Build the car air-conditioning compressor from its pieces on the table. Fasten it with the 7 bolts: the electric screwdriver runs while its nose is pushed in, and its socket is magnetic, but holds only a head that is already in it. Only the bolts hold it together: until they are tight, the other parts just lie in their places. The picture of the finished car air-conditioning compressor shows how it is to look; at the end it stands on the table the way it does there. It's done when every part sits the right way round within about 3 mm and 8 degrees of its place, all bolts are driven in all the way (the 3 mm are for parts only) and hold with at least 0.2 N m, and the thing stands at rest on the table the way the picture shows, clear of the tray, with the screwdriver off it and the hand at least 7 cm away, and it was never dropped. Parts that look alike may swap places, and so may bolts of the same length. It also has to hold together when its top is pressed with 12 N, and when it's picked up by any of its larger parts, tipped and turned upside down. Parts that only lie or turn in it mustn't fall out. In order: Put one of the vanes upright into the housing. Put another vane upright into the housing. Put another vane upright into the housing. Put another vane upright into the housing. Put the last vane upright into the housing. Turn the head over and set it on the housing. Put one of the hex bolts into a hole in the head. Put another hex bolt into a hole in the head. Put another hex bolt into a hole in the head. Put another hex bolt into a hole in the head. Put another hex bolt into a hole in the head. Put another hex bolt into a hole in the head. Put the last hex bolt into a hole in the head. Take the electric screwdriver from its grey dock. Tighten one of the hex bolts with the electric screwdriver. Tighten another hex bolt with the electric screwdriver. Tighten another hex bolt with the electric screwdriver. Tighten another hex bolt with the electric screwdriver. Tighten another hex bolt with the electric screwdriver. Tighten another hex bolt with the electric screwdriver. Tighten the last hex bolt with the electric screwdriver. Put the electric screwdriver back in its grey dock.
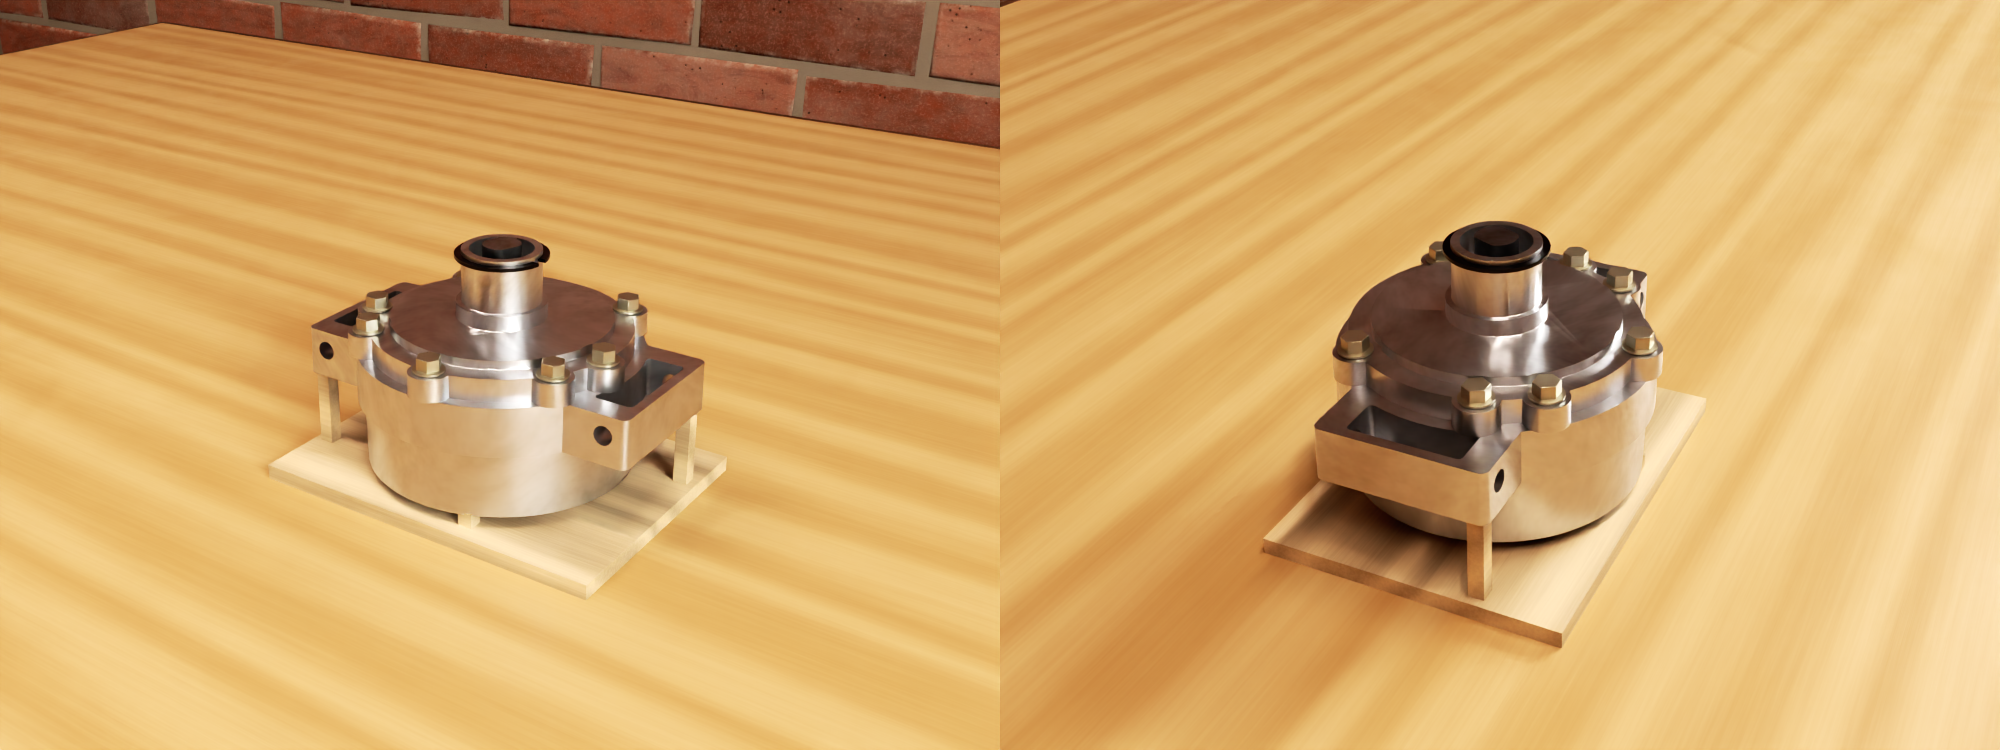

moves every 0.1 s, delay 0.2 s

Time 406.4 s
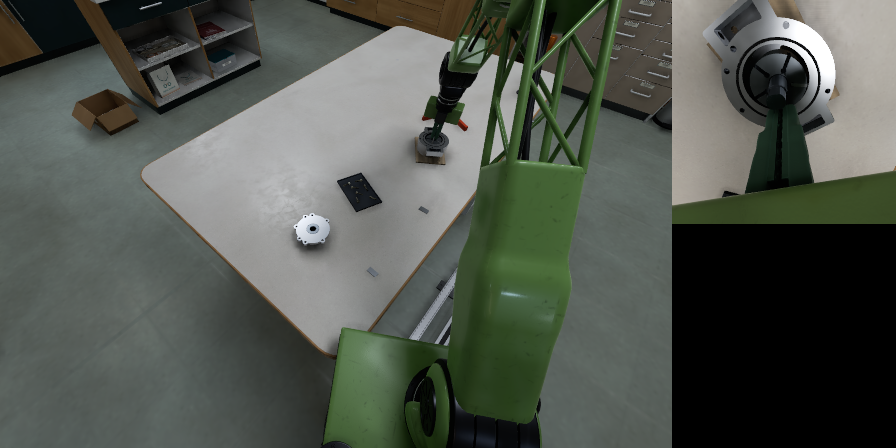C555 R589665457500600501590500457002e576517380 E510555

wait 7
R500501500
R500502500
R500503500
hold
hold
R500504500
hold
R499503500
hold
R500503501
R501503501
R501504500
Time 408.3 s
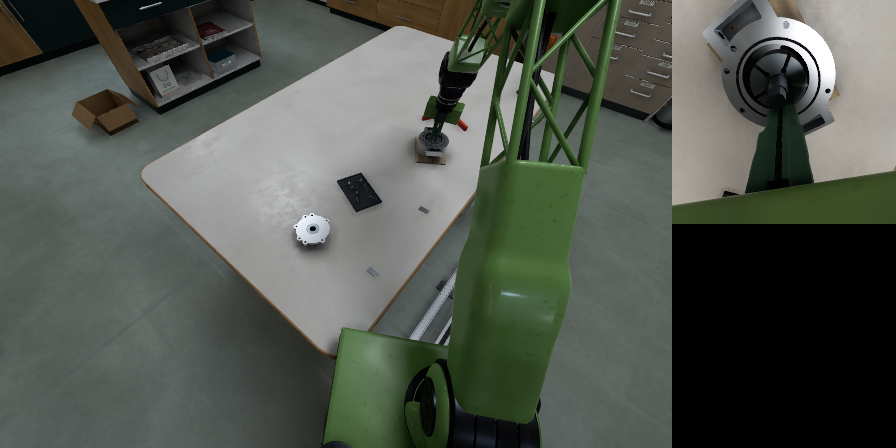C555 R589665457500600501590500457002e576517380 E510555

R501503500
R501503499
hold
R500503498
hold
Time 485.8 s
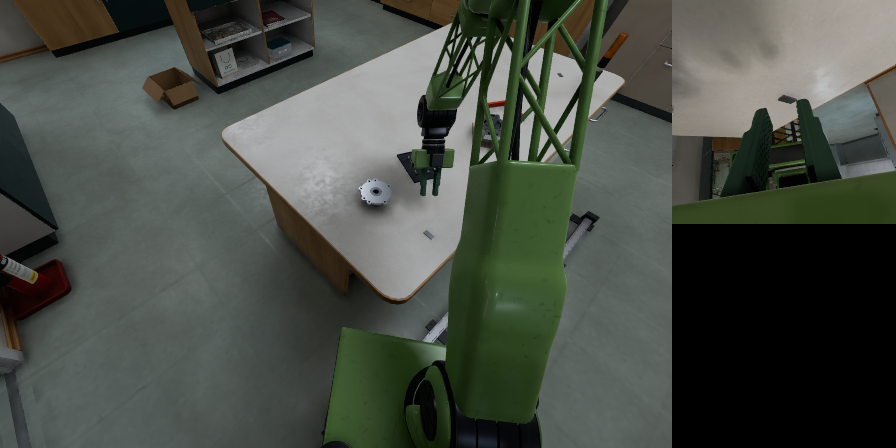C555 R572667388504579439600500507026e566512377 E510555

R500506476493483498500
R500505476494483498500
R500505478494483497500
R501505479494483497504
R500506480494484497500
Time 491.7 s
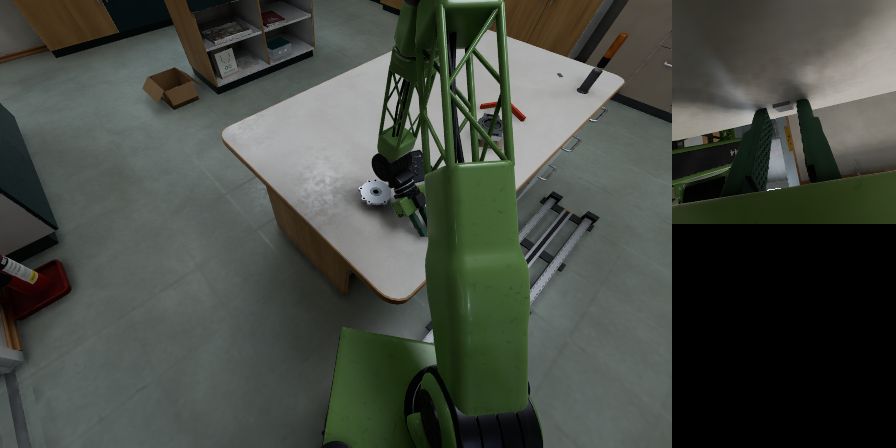C555 R573681365550562439578500563026e543527389 E510555

hold
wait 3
R500500500500500500490
R501501499
R501502499500500500481
hold
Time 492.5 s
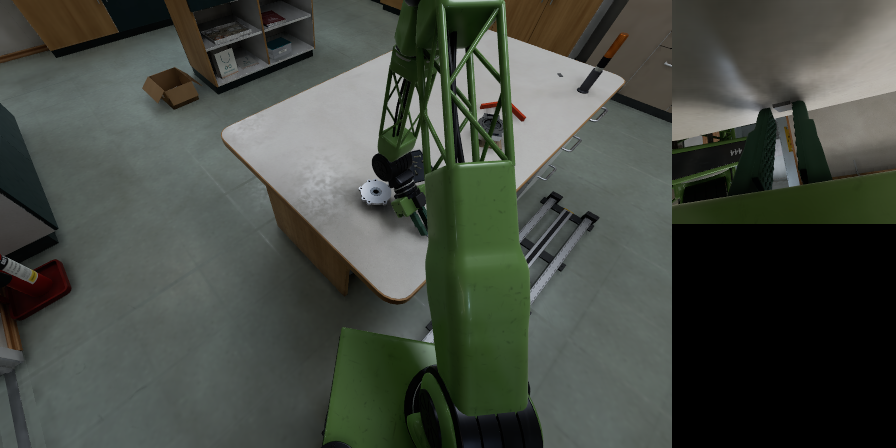C555 R573681365549562439578500563016e543527389 E510555

hold
hold
hold
hold
hold
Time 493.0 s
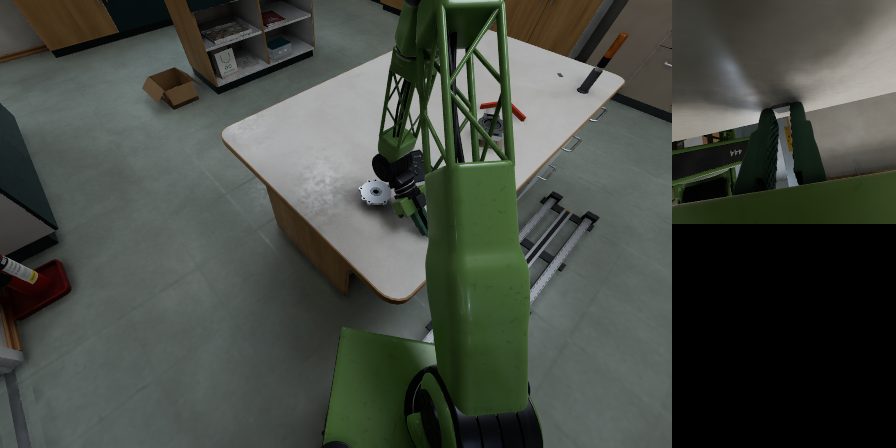C555 R573681365549562439578500563014e543527389 E510555

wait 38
R500499500
R501491502501500501500
R504484507503499503500
R508486519507497506500
R512493531510495509500
R514496537512494511500
R515496539514493512500
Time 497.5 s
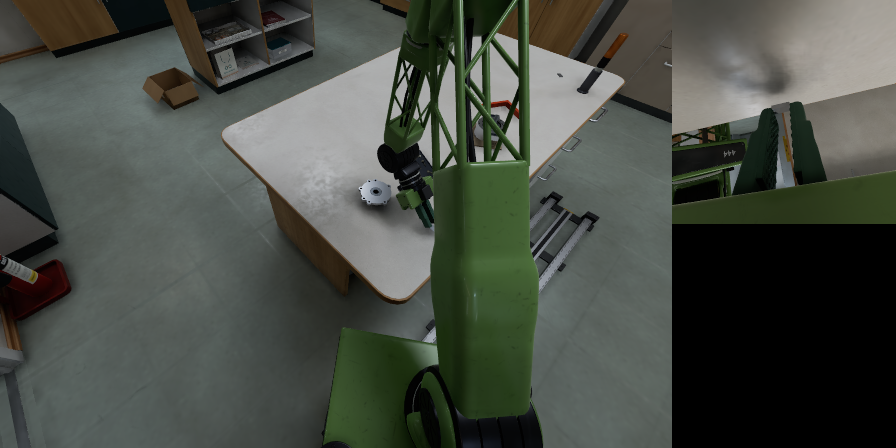C555 R575676370547569445576500565014e546520384 E510555

R513496540514493512500
R511496541513494512500
R510496543512494512500
R510495544512493513500
R512494546512493514500
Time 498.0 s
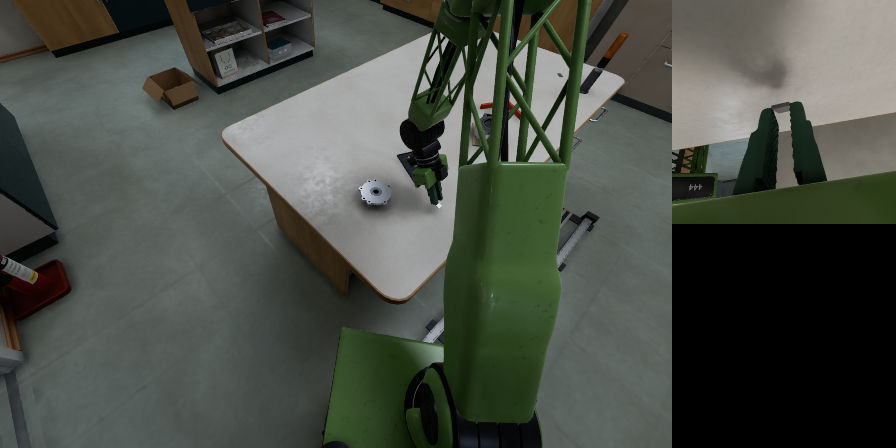C555 R582674392535588468568500573014e558510374 E510555

R512495548512494514500
R511495549512494514500
R509496550511493514500
R508496548510494514500
R507498546510494514500
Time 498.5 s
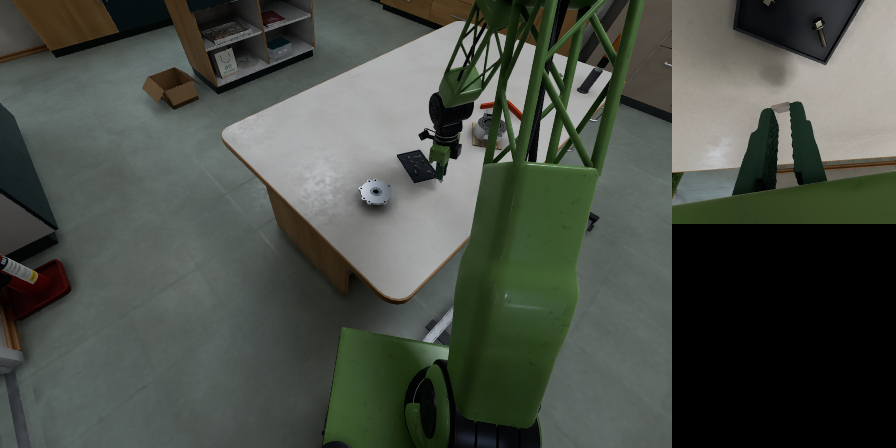C555 R588670417514599491559499581014e571506370 E510555

R507498543510494514500
R508499542509494514500
R507500542509494515500
R507501542509494516500
R507503540509494516500
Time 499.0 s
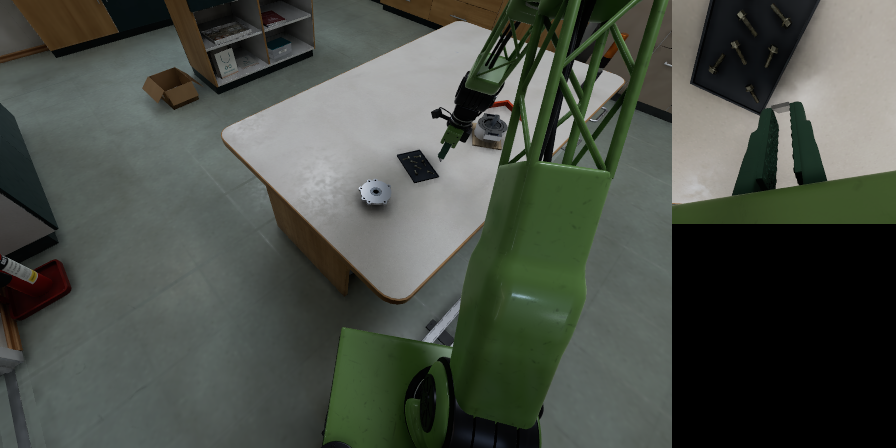C555 R593669440490599507549499587014e583511372 E510555

R508506537508494516500
R508506535508493517500
R508505535508493517500
R508505534507494517500
R506506532506494516500
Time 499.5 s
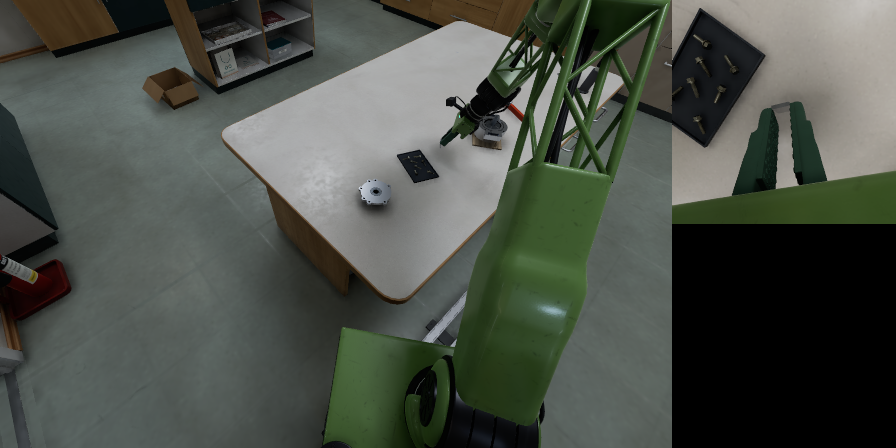C555 R598671460461590517539499592014e597523379 E510555

R504510524504496512500
R502513514503498507500
R500512506
R500509501
R500504500500500501500
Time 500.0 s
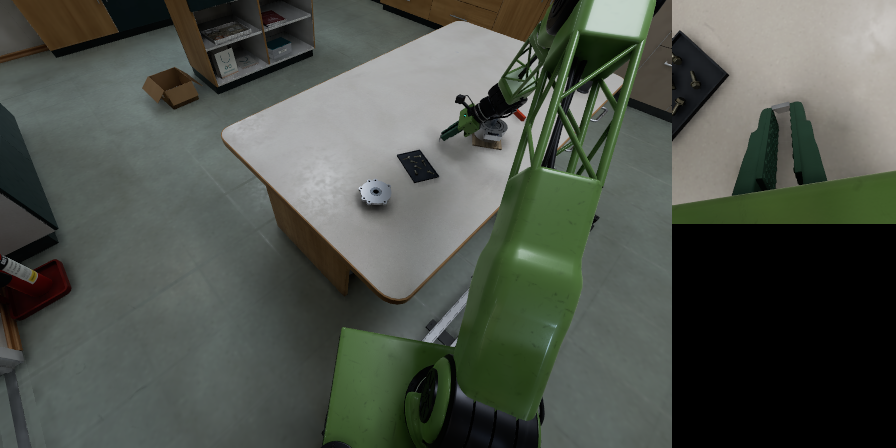C555 R600675472443579520532499595014e608539388 E510555

R500501500
hold
hold
hold
hold
hold
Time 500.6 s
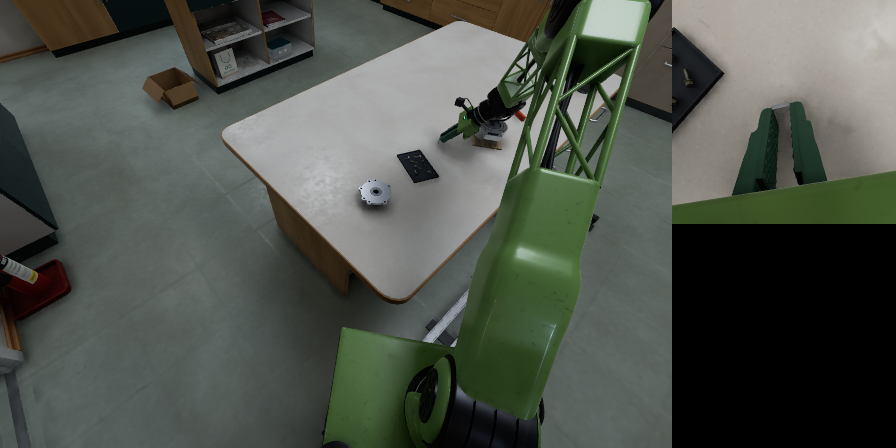C555 R600677473442579520532499595014e609541389 E510555

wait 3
R500501500
R500503500
R500504500
R500503500
R500502500
R500503500
R500503500
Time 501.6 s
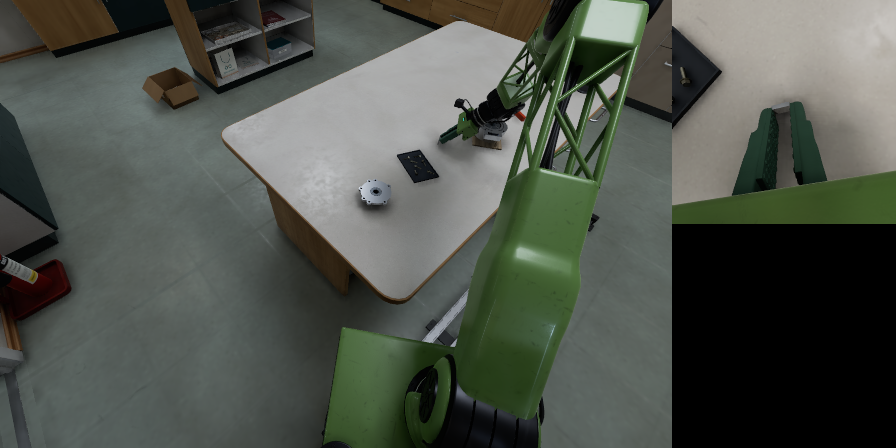C555 R600678473442579520532499595014e609542389 E510555

R501504499
R501505499
R500500500
hold
hold
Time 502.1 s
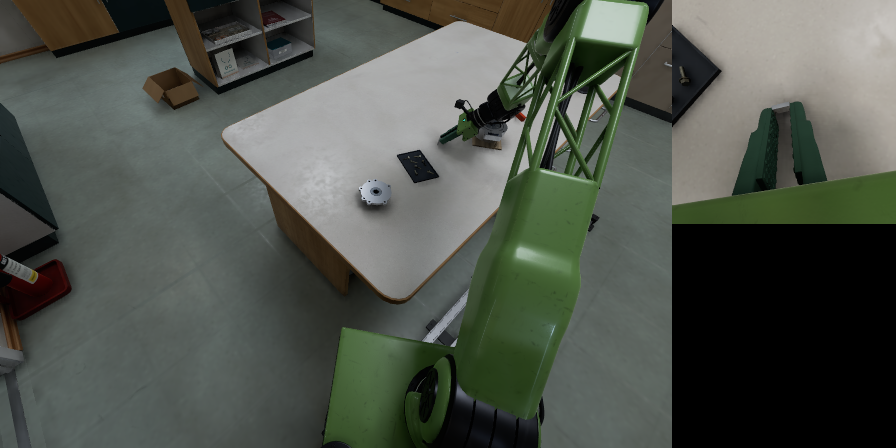C555 R601679473441578521532498595014e609542390 E510555

hold
hold
hold
R500500500500500500514
hold
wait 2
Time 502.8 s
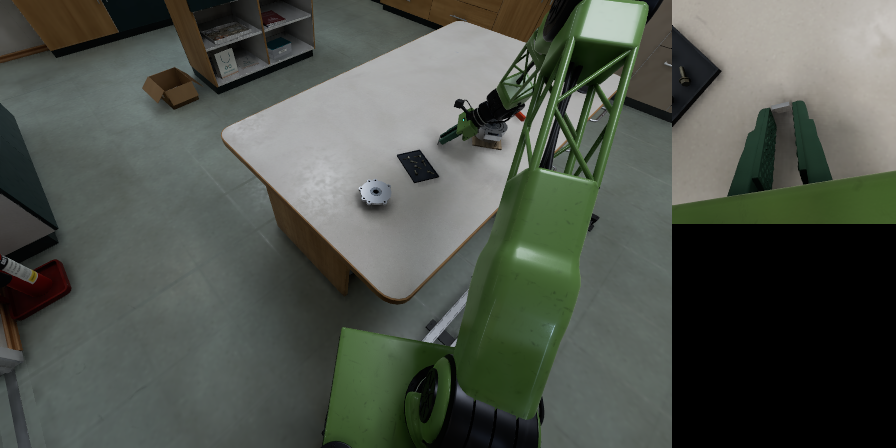C555 R600679473442579520532499595026e609542390 E510555

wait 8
R501499499
R502491499499501499500
R503483500499503499500
R503485501499508497500
R503492502498513495500
R502497502497516494500
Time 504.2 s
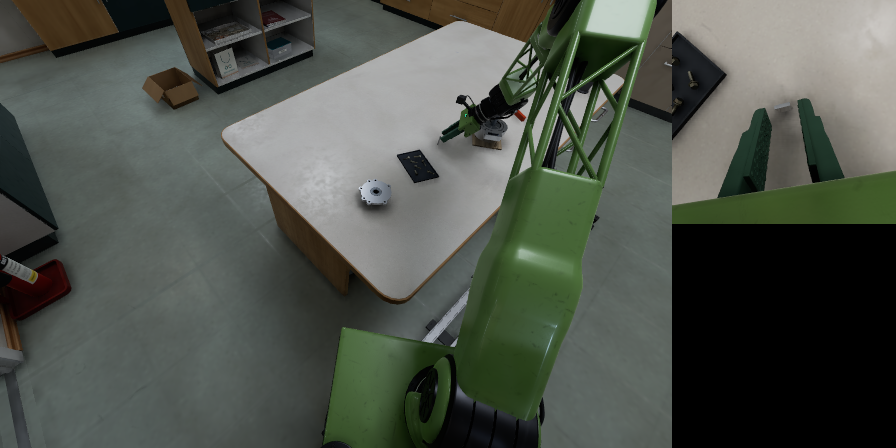C555 R601674473443580522535499594028e608539388 E510555

R502498503497517493500
R501500503496517493500
R500500502496517494503
R501499502495517494503
R501500501495517494503
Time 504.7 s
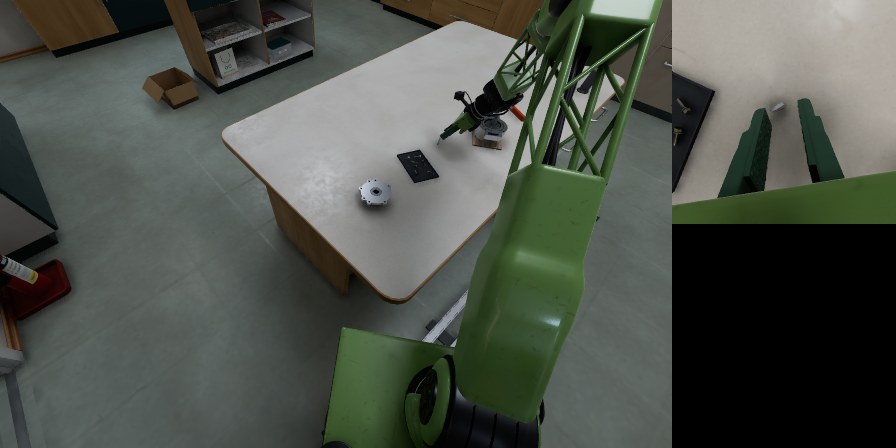C555 R602673474461587531561499579028e603531384 E510555

R500501501495517495495
R501500500495517495494
R501499500494517495500
R500500500494517496500
R501500500493517496500
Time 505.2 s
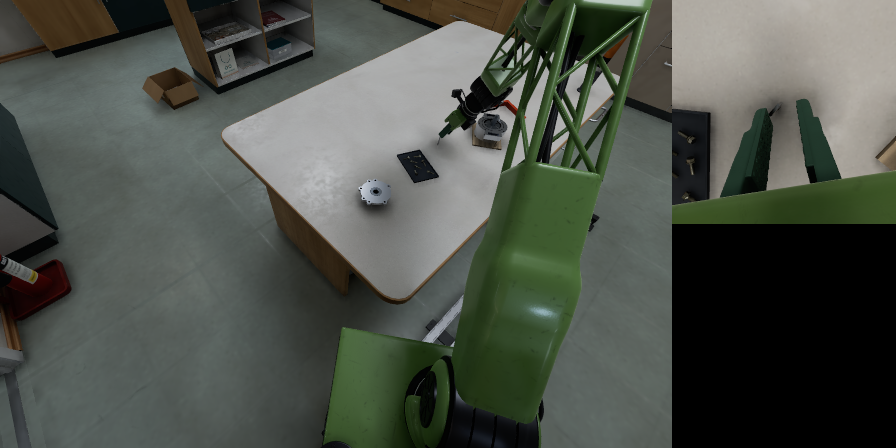C555 R603673474479592532583499556026e595526383 E510555

R500500499493517497500
R499500499493517497500
R500501499493517497500
R500501499493517498500
R499500499493517499503
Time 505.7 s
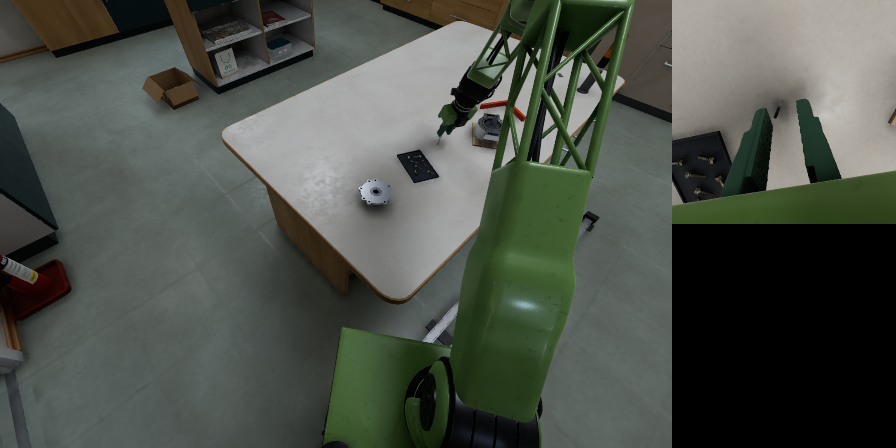C555 R603672474493597525596499528026e588525384 E510555

R499499499493518499503
R499500499492518499503
R499500498492517500496
R498499498493517501495
R496499498493516501500
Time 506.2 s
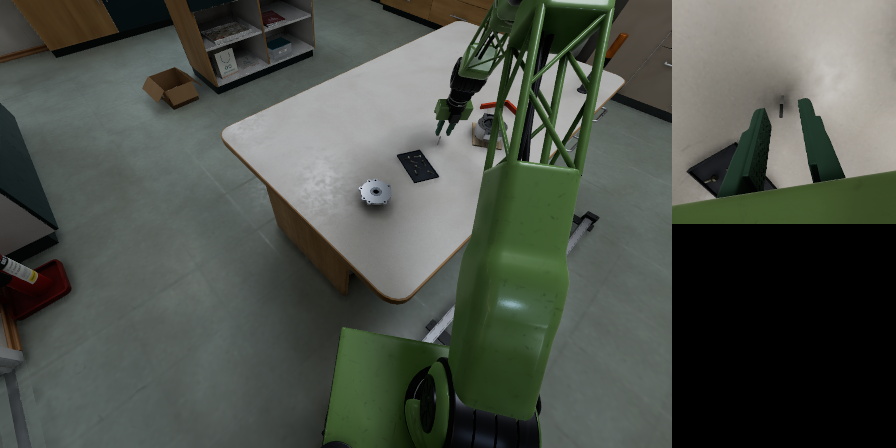C555 R602673474501599512600500496029e584527386 E510555

R496500499494514501500
R497502499495511501500
R499503499497508501500
R500505500
R500505500
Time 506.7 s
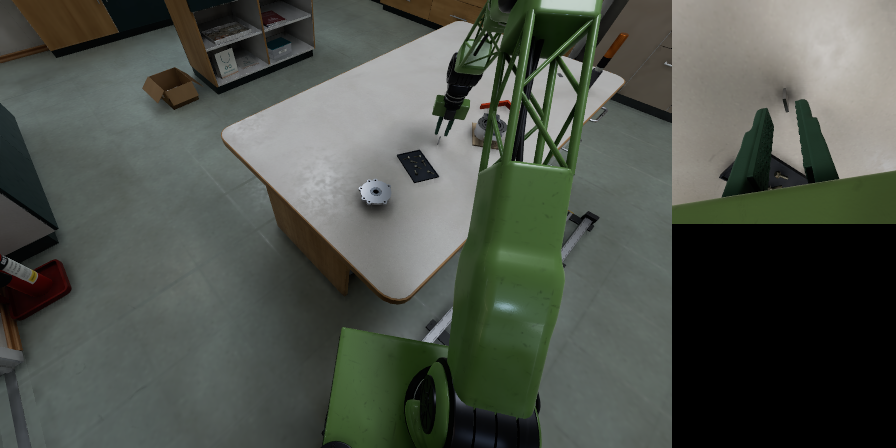C555 R600673473501600501596500471024e583530389 E510555

R500503500
hold
hold
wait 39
R500500500500500500496
R500503500
